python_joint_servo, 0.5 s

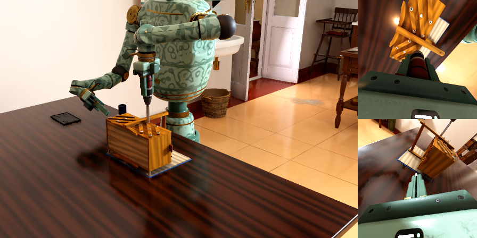R joints 24 3 -13 76 108 -103 84, 445 -5 117, -9 93 -36, 70 31 64, 2. L joints 112 57 -110 103 -113 100 -62, 465 313 293, -1 1 -100, -97 -26 0, 35. Torso joints 370. Base. Camera 1432 1478 757, -65 -67 -36, -72 70 1
right.servo_j([0.415, 0.059, -0.221, 1.330, 1.891, -1.802, 1.475])
right.gripper.move(0.002)
left.servo_j([1.960, 1.003, -1.916, 1.805, -1.974, 1.739, -1.077])
left.gripper.move(0.035)
torso.move(0.370)
base.move(0.000, 0.000, 0.000)

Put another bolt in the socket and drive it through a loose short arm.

right.servo_j([0.425, 0.015, -0.232, 1.262, 1.946, -1.747, 1.755])
right.gripper.move(0.000)
left.servo_j([1.954, 1.004, -1.916, 1.809, -1.977, 1.729, -1.071])
left.gripper.move(0.025)
